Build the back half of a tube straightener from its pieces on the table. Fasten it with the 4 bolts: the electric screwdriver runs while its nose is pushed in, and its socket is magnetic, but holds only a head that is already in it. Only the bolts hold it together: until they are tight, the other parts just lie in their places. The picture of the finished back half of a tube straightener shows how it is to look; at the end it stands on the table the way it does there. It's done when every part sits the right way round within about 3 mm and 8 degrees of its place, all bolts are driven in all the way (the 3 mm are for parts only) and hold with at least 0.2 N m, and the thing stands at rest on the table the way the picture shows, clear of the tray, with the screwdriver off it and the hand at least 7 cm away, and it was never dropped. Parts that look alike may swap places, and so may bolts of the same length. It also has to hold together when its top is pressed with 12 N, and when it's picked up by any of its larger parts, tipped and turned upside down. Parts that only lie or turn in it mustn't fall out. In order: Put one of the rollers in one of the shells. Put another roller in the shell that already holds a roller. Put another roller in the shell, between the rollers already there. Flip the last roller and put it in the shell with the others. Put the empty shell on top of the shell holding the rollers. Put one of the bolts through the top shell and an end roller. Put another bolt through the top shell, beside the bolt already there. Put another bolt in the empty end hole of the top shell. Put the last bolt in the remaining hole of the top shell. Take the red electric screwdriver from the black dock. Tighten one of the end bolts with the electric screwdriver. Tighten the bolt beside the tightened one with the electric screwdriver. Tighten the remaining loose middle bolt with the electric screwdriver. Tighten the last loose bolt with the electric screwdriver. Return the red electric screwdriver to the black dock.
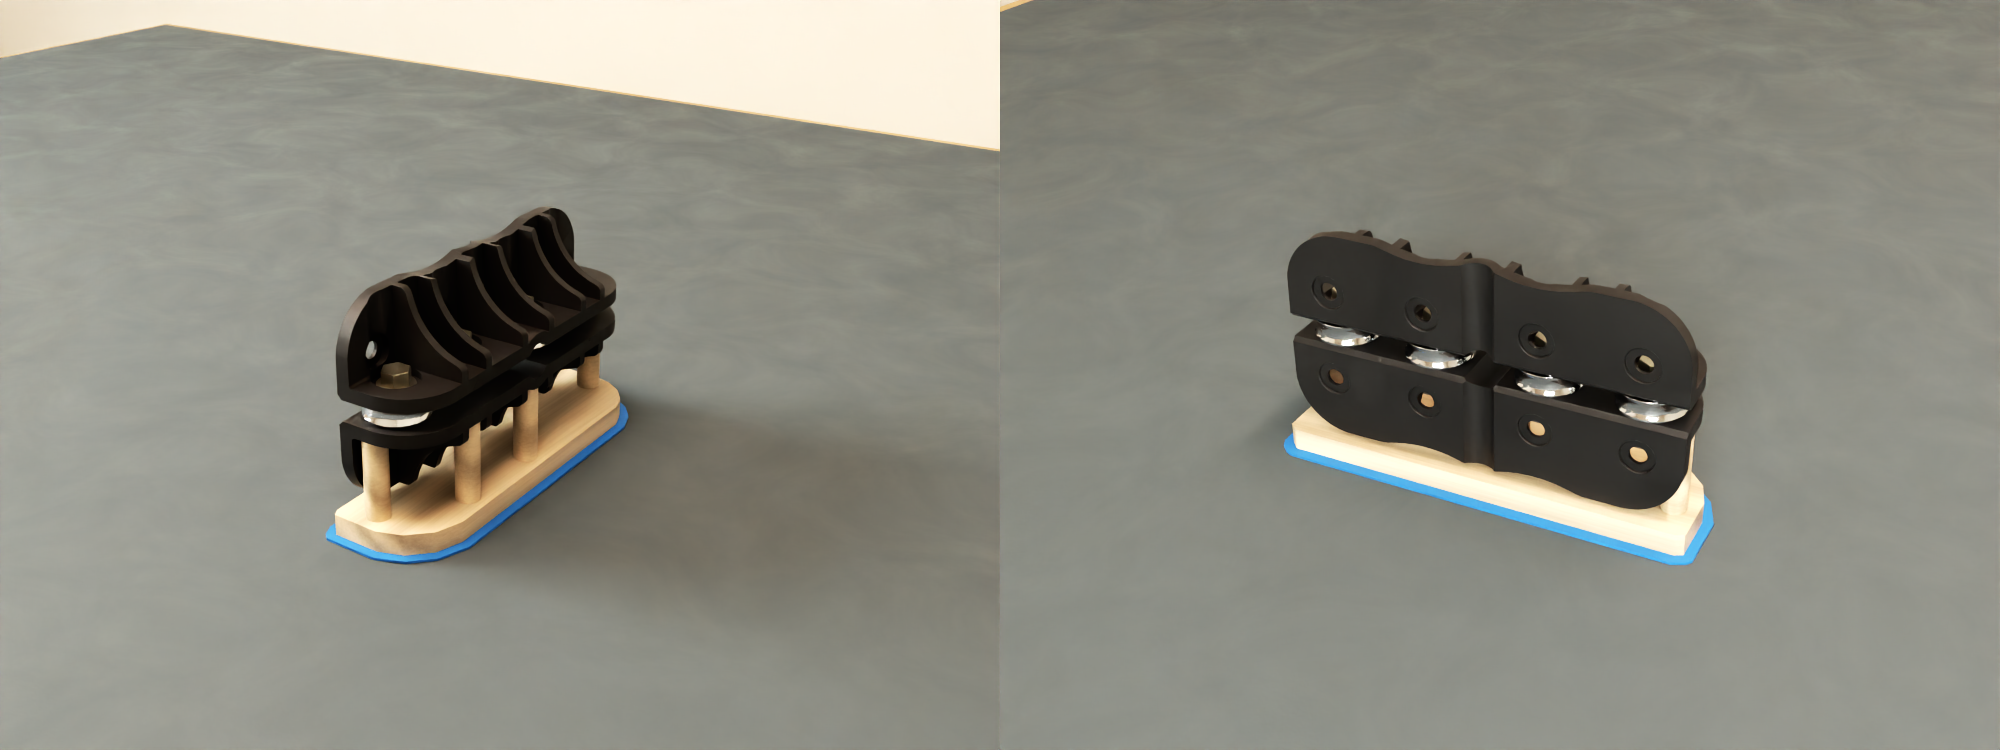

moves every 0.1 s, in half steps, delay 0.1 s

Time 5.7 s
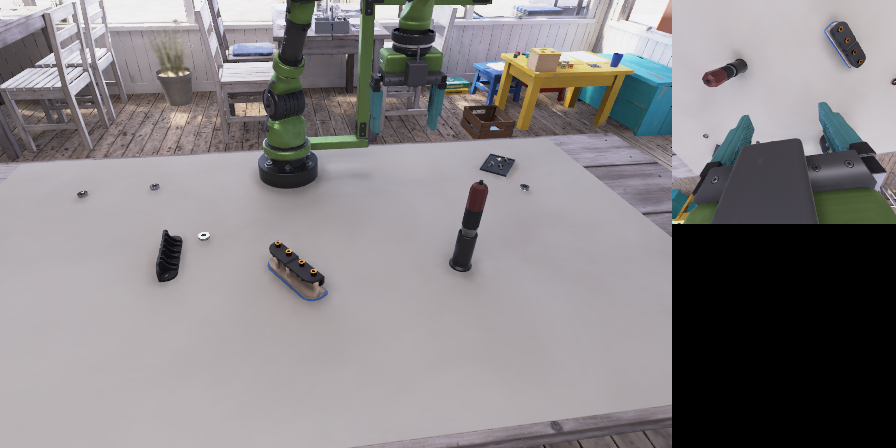C536 R534573429500600500401500487094e489522492

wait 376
R504502502500498500460
R510506508500494500460
R523514516497490500460
R535522522496486498500
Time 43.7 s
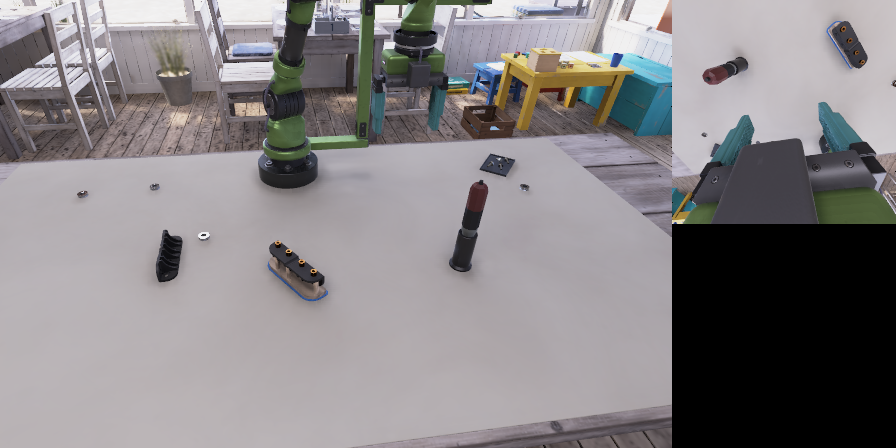C536 R535574430500600500401500484094e489522493

R548530530496480498460
R562538537494474499471
R571544543493468497500
R574546551492466496500
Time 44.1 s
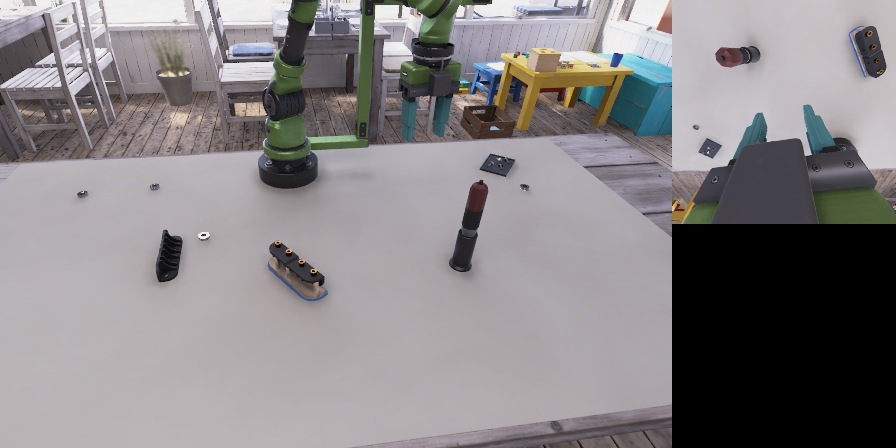C536 R547581437502600496405500468049e491522495

R574546553492466496500
R577546554493466497500
R580546552495466496500
R580546552494466495500
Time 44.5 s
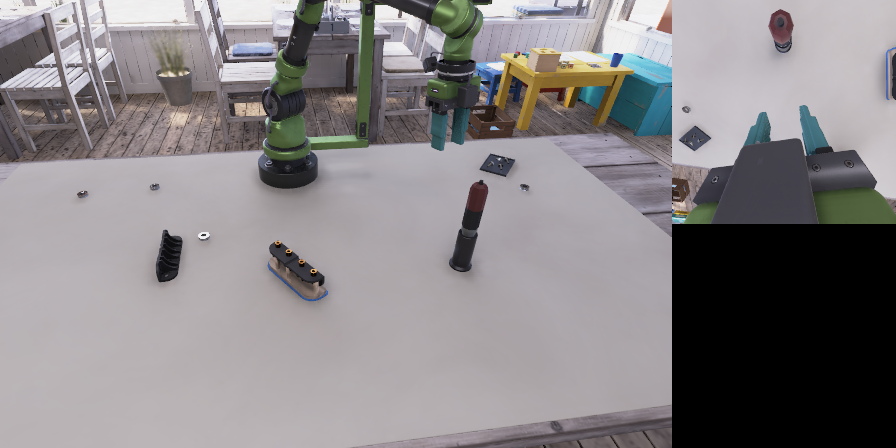C536 R565592450506599492418500443044e497524496

R581548553494466495500
R581550553495466493500
R580550552495466493500
R578548553495466493500
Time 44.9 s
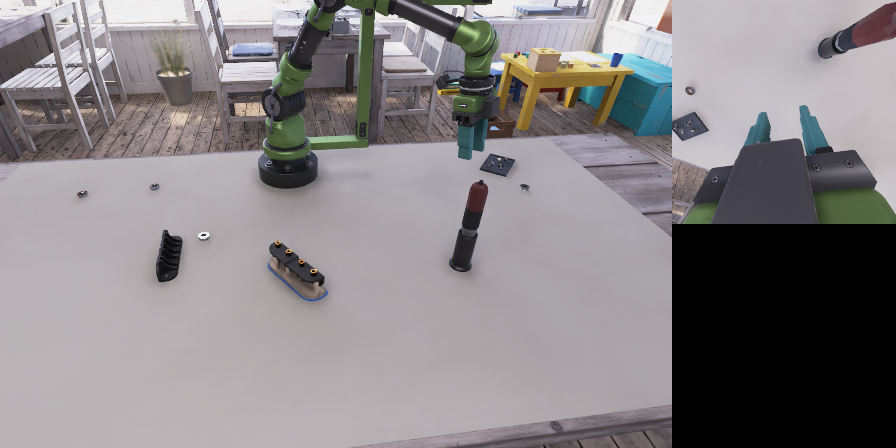C536 R582603461512599490435501424044e505528495

R578546553494466492500
R578546553494466492500
R578548553497466492500
R578552553497466492500
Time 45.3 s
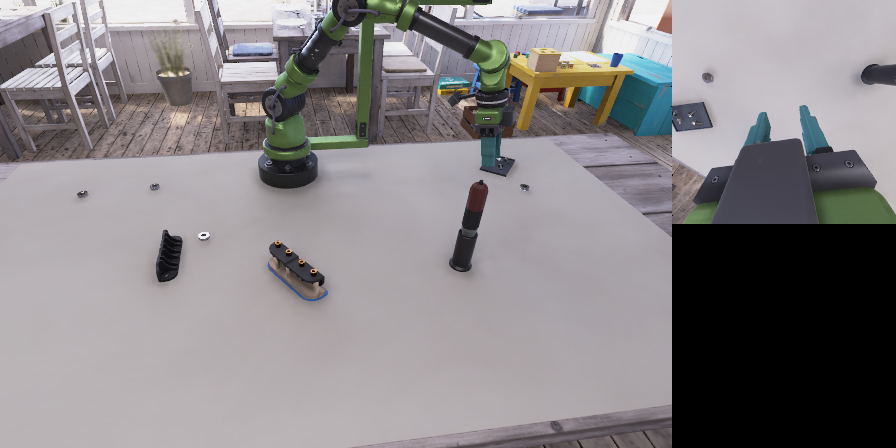C536 R599613473520598491456501410044e515534494

R578552553497466492500
R578550556497466492500e549552490
R576548557499466491500
R578548556499466491500e550566487
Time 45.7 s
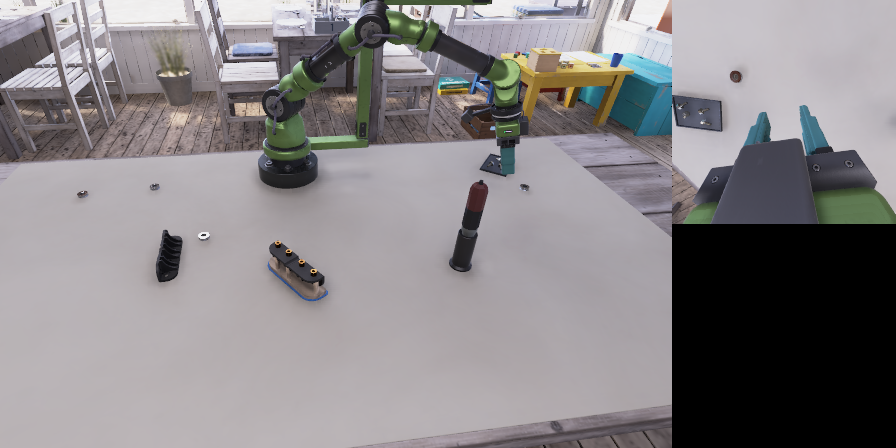C536 R613623483526597494477501403044e524542494

R579548554499466491500e551578489
R576546549499468491500e550584495
R568542545500470493500
R557540536500476493500e537576508
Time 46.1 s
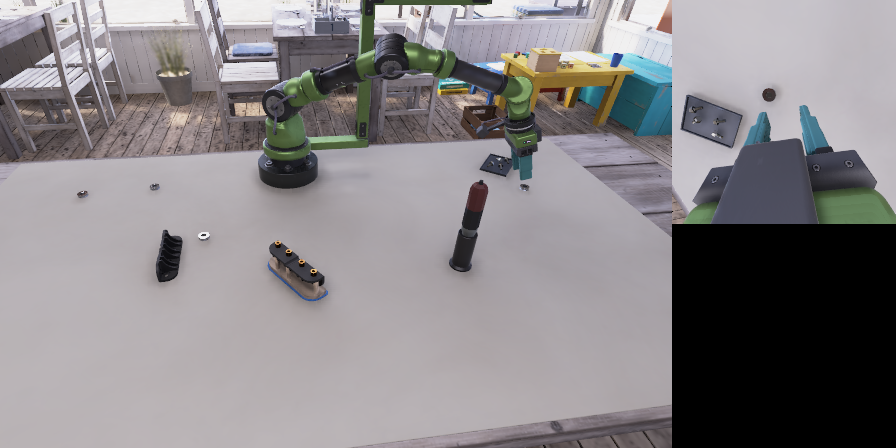C536 R631634496532595502504501400044e537562493

R543536526501484494500
R526530513500490497500
R513520505
R503510500
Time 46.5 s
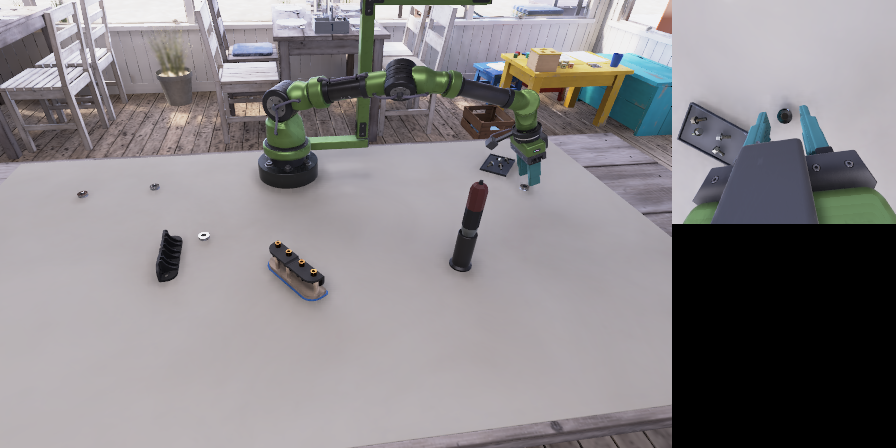C536 R638640500534594505513501401044e542573495

R500502500499500498500
hold
hold
hold
hold
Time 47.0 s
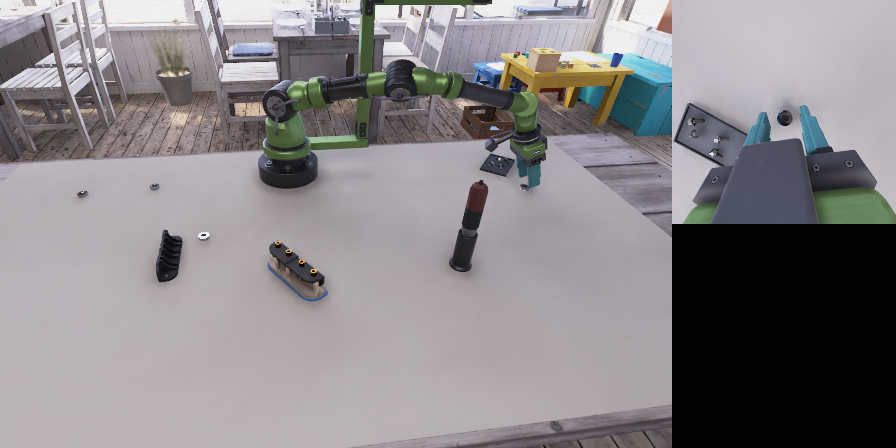C536 R638641500534594504513500401044e542572495

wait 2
R500502500500500500492
R503508500e501512494
R503518500
R501522502
R501518502
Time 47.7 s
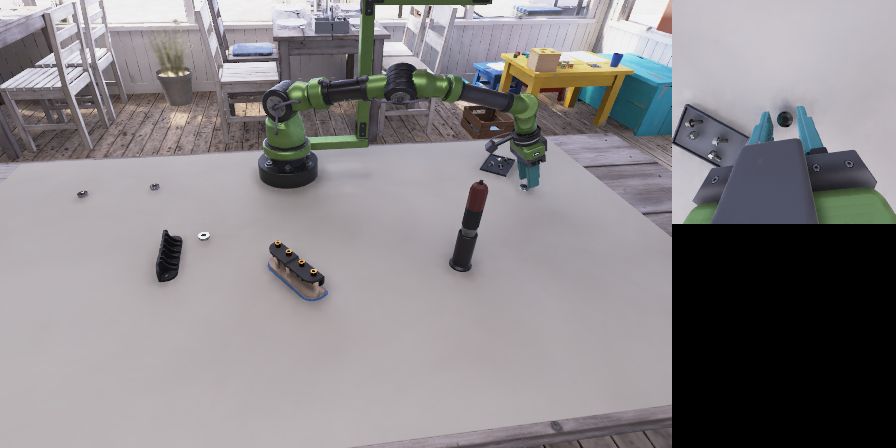C536 R638643500534594504512500401036e542575494

R501516502
R500512500
hold
hold
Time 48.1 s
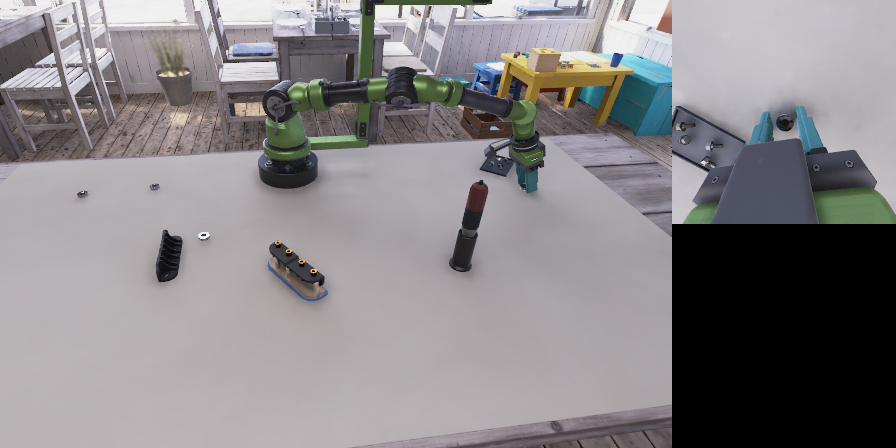C536 R638646500534594504513500401036e542576494

R500500500
R500500500500500500464
hold
hold
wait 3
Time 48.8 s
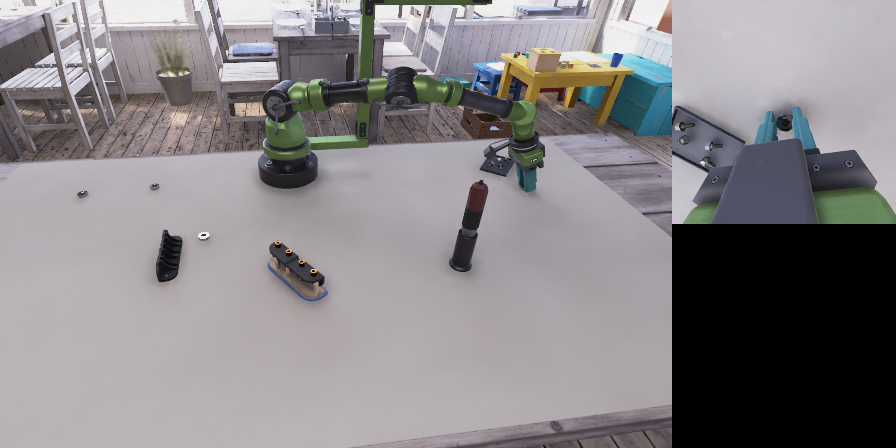C536 R638646500534594504513500401025e542576494

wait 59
R499498498
R496486498500504500500e495492489
R488474494500510500500
R471468483500522500500
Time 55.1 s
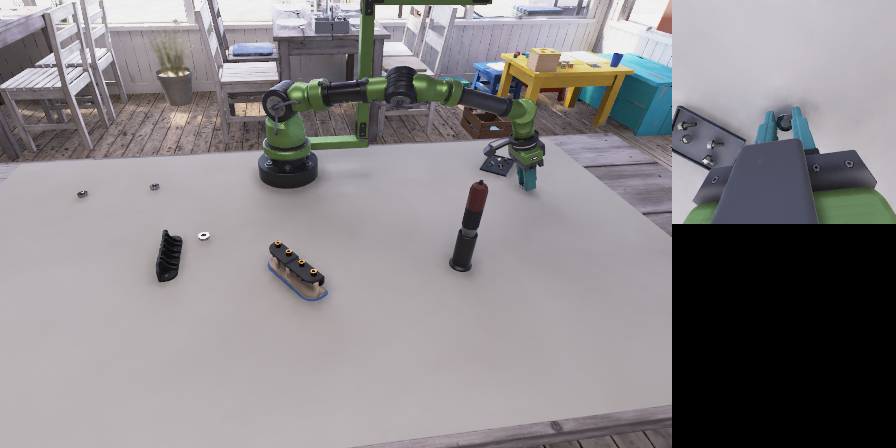C536 R637644500534594504510500401024e542575494

R453464472500534500500
R436460461501546502500
R423460456501554502500
R412460454501560502500
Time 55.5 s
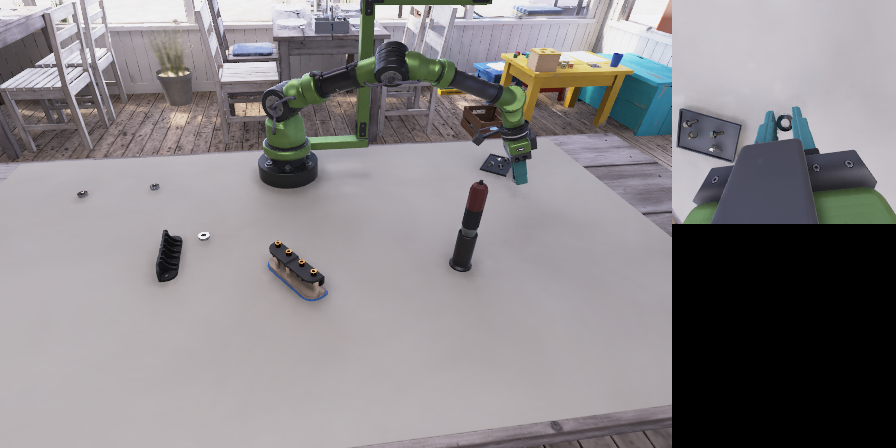C536 R624635492534594493478500402024e532556488

R406462453501564502500
R406462453500566503500
R408464455500568503500
R405468454500568500500
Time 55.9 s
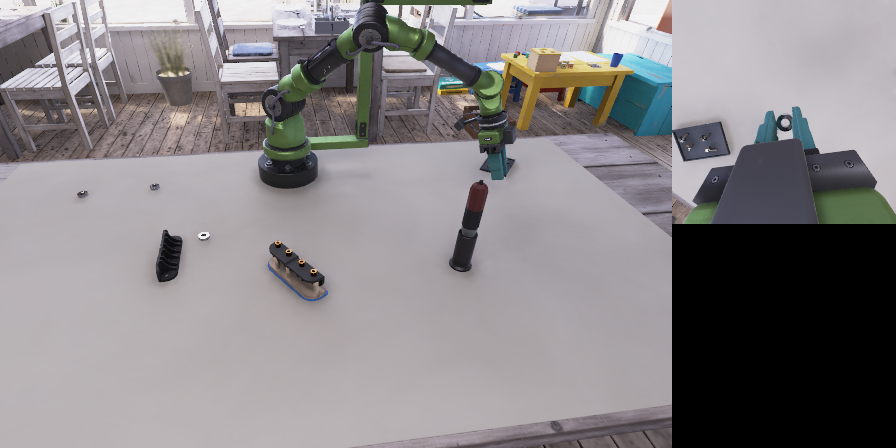C536 R607628484528594480440500420024e522543489

R404472453500568500500
R402478454501568502500
R401484452501570502500
R398488452501570502500e460472509
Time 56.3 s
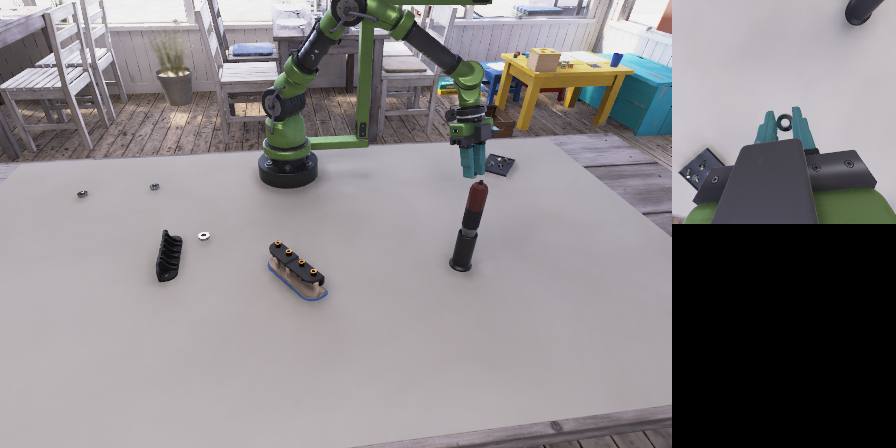C536 R586623474515594469409501458024e511532494

R399492453500570503500
R398496454500570503500
R399498456500572500500
R399498453500572500500
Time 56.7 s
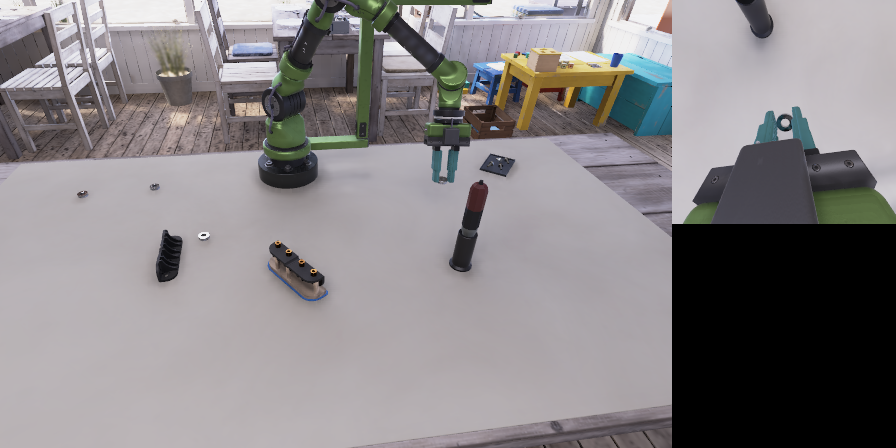C536 R564621464497594466400500509024e503526496

R399500453501570502500
R396500456501568502500
R395500458500570500500
R401502459498570501500
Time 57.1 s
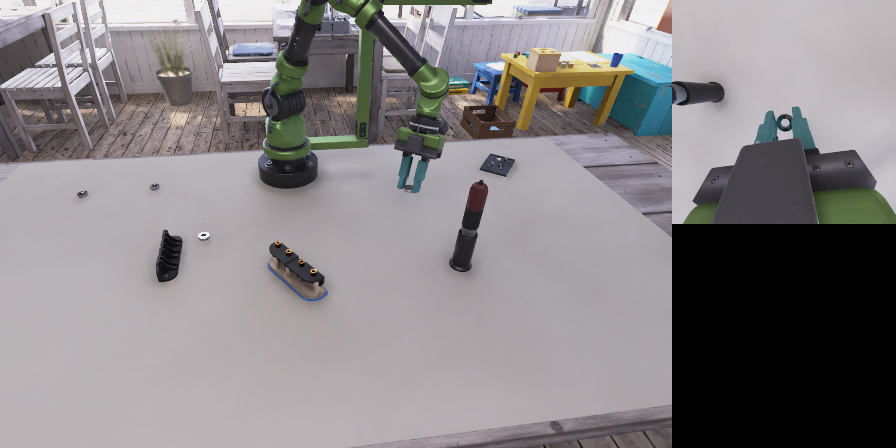C536 R543621454481594472418500557024e496523497

R401504459500570503500
R403504458500568500500
R401504459500568500500
R400502462500568500500
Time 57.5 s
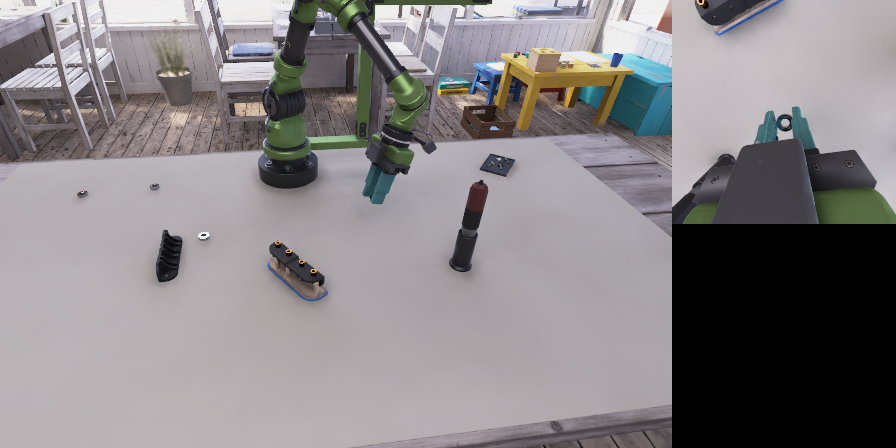C536 R519622444469594488463500593024e491522494

R402502464500570500500
R404506460500570500500
R405510459501568502500
R407510458501568502500
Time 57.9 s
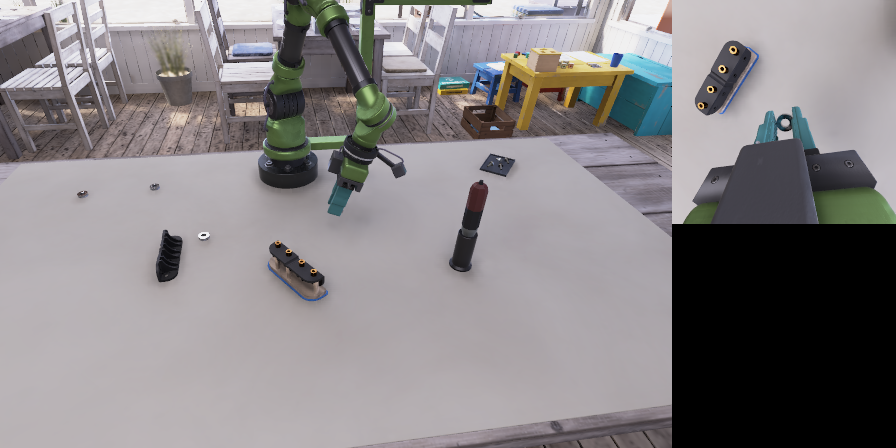C536 R498623436467594505514499599024e487524488

R408510459498568501500
R413510459498566501500e475518454
R420510463500560500500
R434514468500550500500
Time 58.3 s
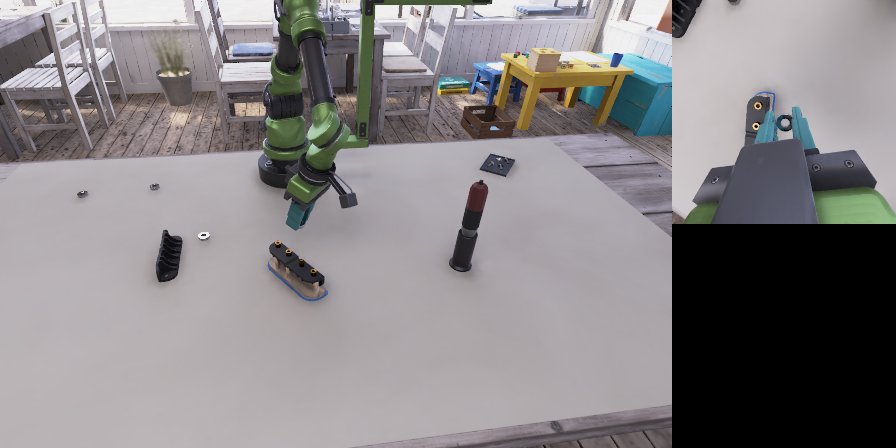C536 R481625428472594519555500584024e484527481

R451518476498538501500
R470522485498524501500
R484520491500512500500
R495512496
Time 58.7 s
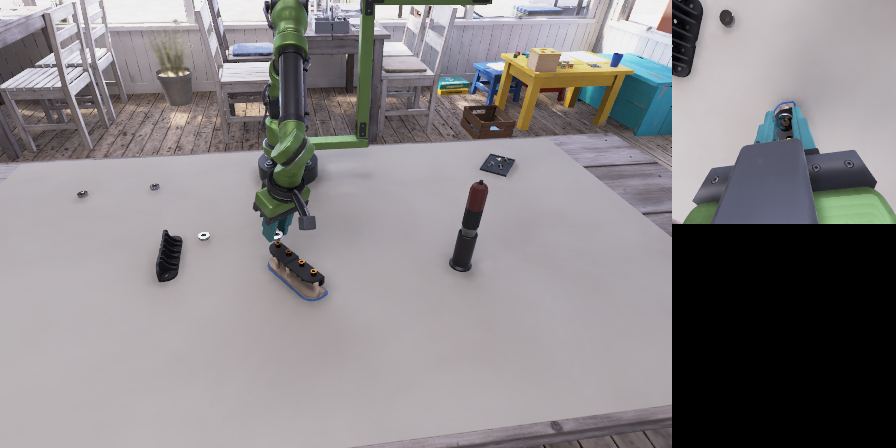C536 R472629423477594525574500567024e481531473

hold
hold
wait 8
R501502502
R506504501
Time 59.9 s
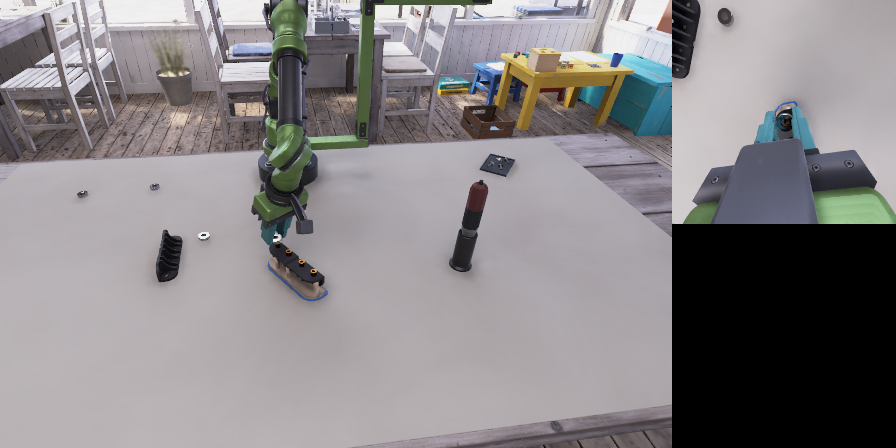C536 R472630423478594525574500567024e481532472

R507506500
R504506499
R500506500
R500506500
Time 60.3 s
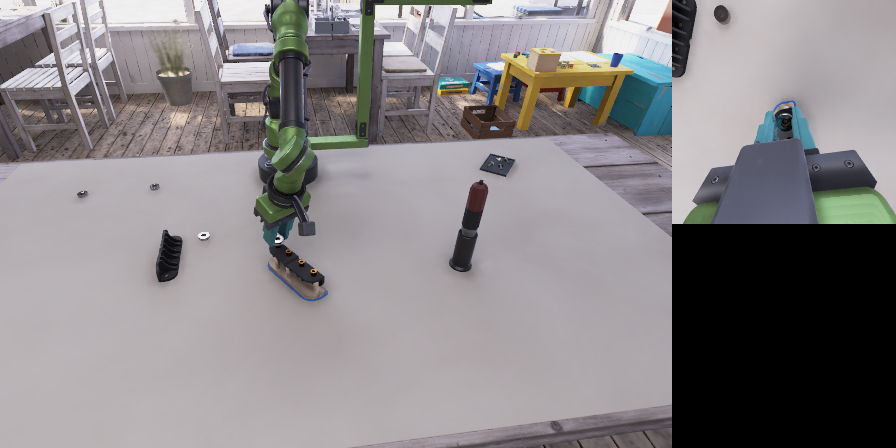C536 R473631423478594525574500567024e481532472

R500506500
R500506500
R500506500
R500508500
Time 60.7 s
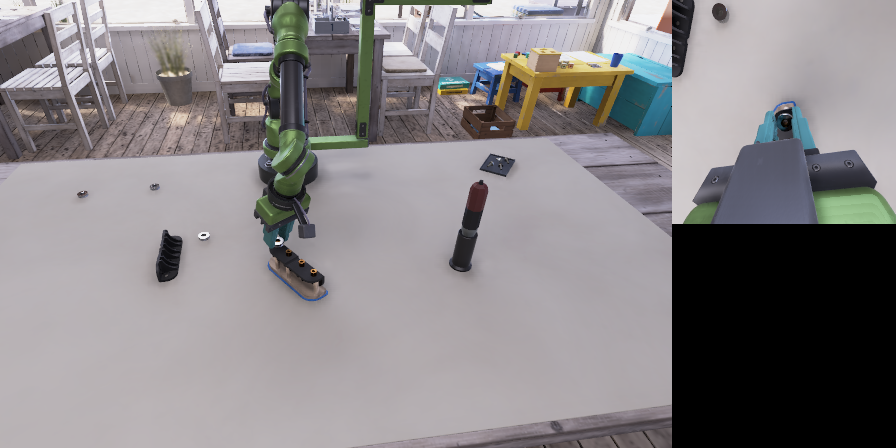C536 R473633423478594526574500567024e482533471

R500508500
R500508500
R500506500
hold
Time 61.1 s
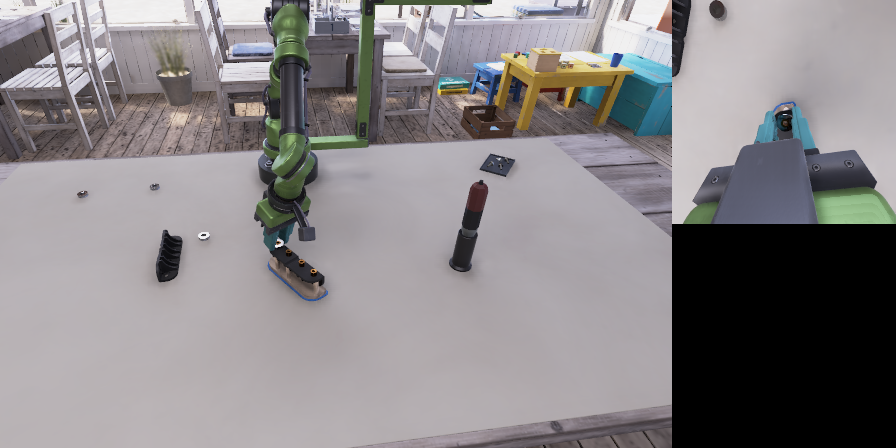C536 R473634423478594526574500567024e482533471

R500504500
hold
R500500500
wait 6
R500500500500500500514
R500500500500500500510
hold
hold
hold
hold
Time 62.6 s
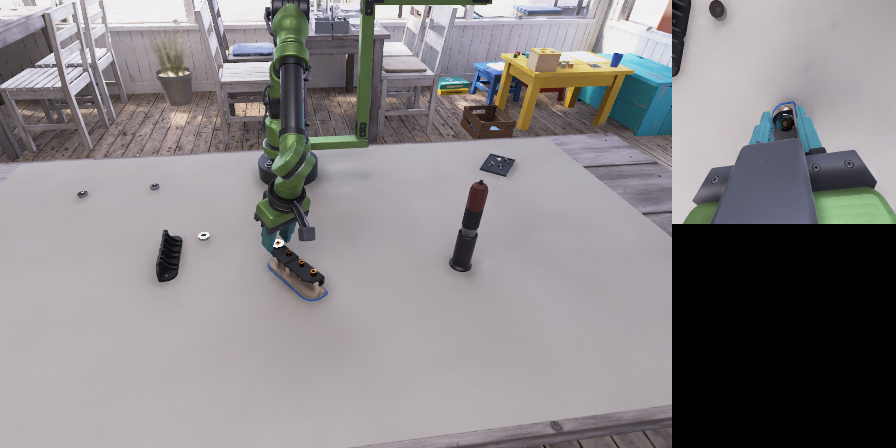C536 R473634423478594525574500567034e482533471

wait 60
R500492500
R498482501
R485480506496496498500
R468486513495490496500
R447498522493482493500
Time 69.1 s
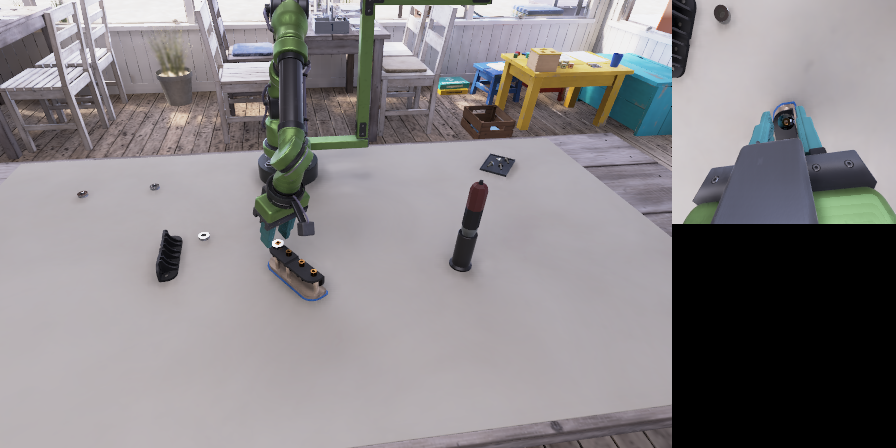C536 R471631424478594524573500568034e481531473

R433508530490478490510
R423516537490474485500
R417518538490472485500
R414518541490472485500
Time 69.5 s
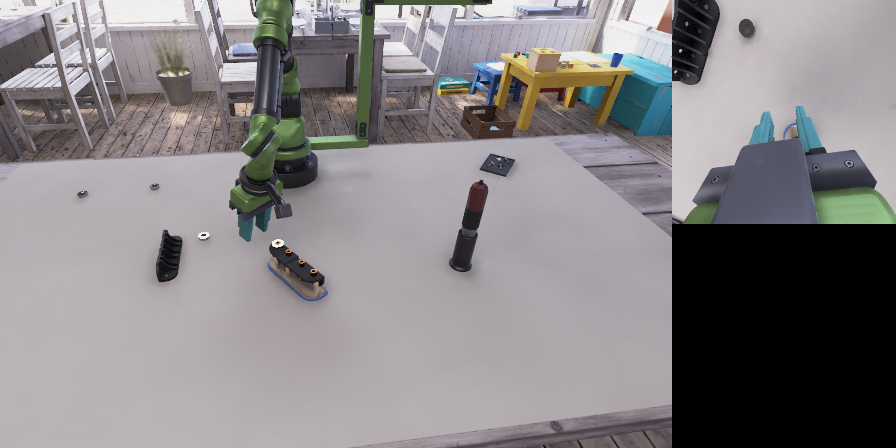C536 R458632430482597515562500578034e474526480

R414516538489472484500
R418514536491472484500
R422514535492472486500
R434516531494476487500
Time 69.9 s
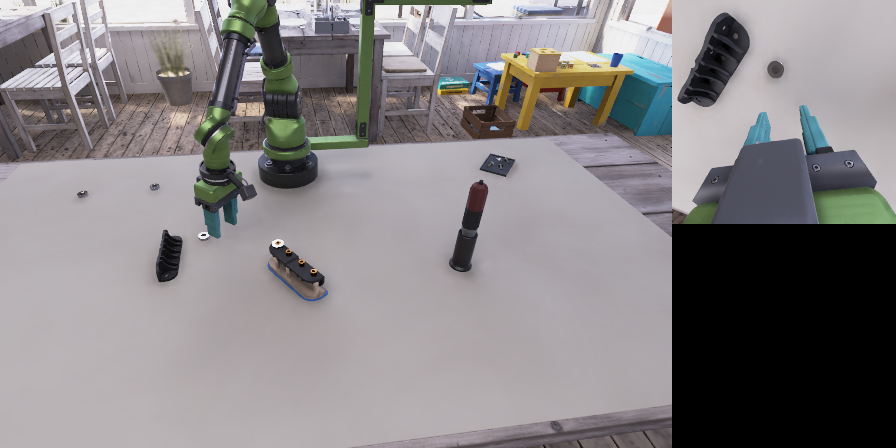C536 R440636438492600504545500590044e464523486

R448520527495482489500
R467522516497488492500
R486522508
R496516501500498500500
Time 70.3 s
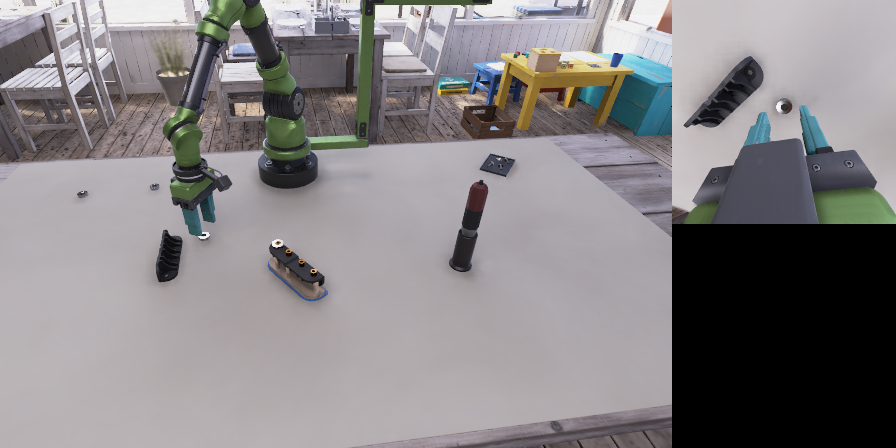C536 R428641443500600499531501595044e454524486

hold
hold
hold
hold
hold
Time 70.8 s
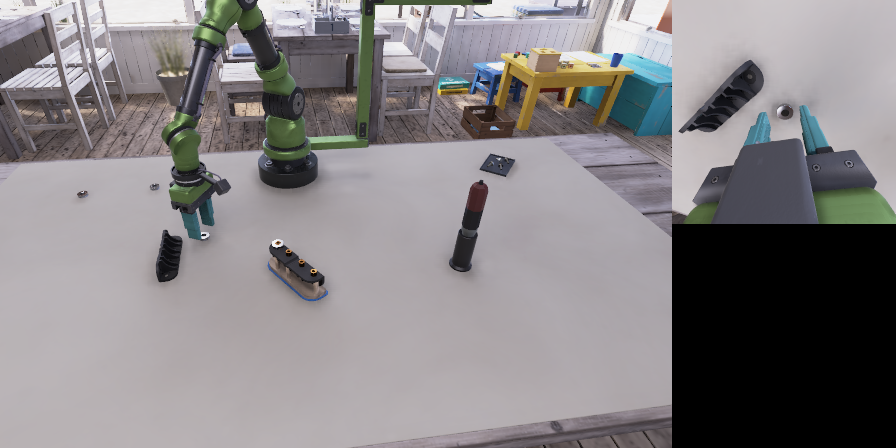C536 R428642443500600499531501595044e454525486

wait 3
R500502500502500499492
R501510502
R501518502
R501520502
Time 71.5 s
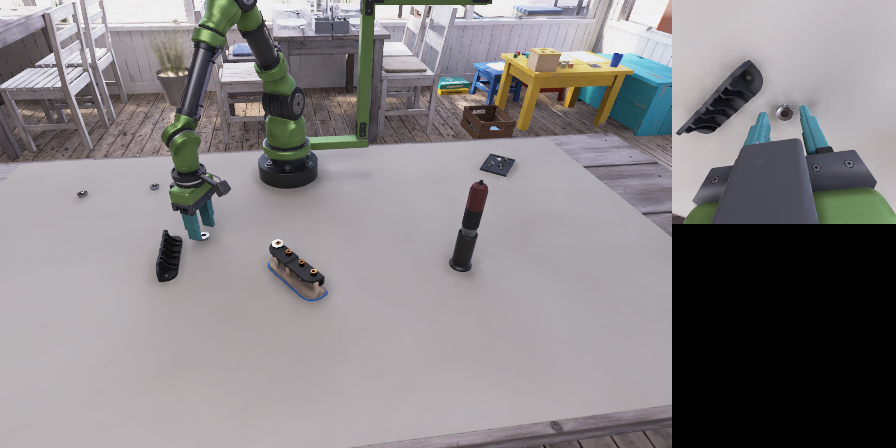C536 R428643443500600500531500595044e454525485

R503520500
R500516500
R499510498
R499504498
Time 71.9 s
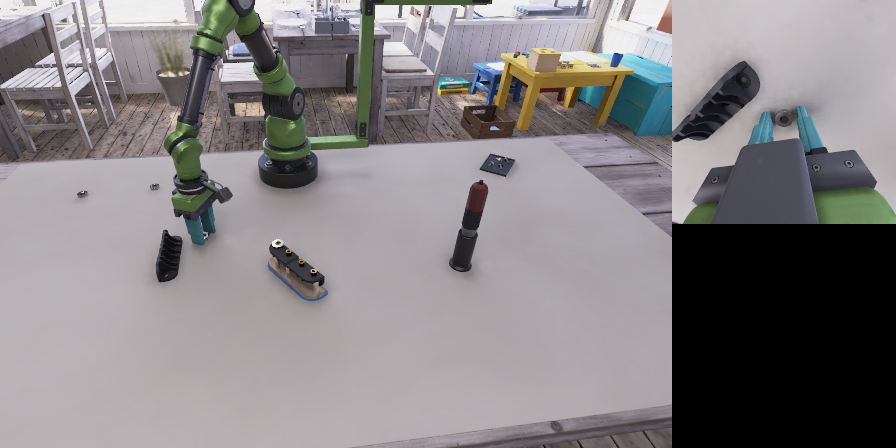C536 R428647444500600500531500595036e452527482

R499504498498500501464
hold
hold
hold
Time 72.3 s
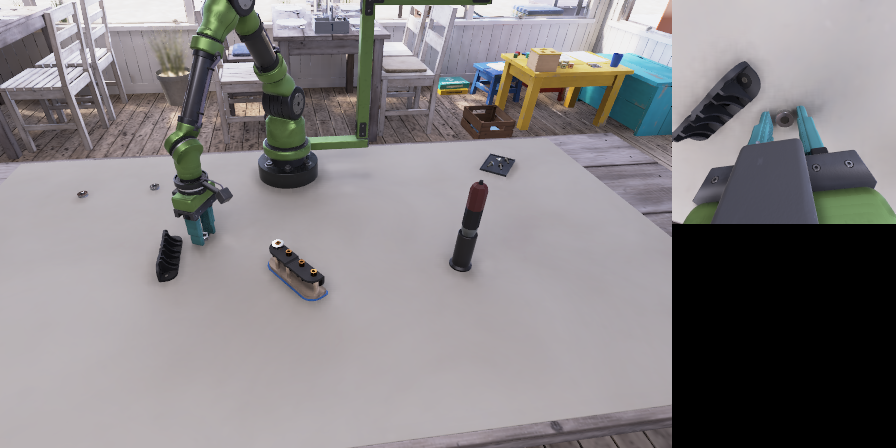C536 R428647443500600500531500595036e453527482

hold
hold
hold
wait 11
R502496496500498500500
